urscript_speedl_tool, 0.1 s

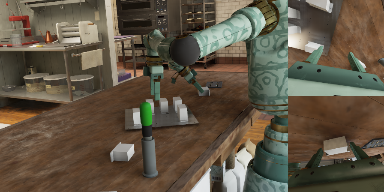R 286 443 1802, 63 77 -2, 3 0 100, 87. L 21 323 1270, -6 100 -1, 14 0 -99, 81. Base. Camera 476, -2 25 97, 100 7 0

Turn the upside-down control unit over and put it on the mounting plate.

speedl(in_tool([-0.002, -0.004, 0.038, 0.00, 0.00, 0.00]), a=5) # right
rq_move(54) # right
speedl(in_tool([0.000, 0.000, 0.000, 0.00, 0.00, 0.00]), a=5) # left
rq_move(68) # left
set_base([0.000, 0.000, 0.00])
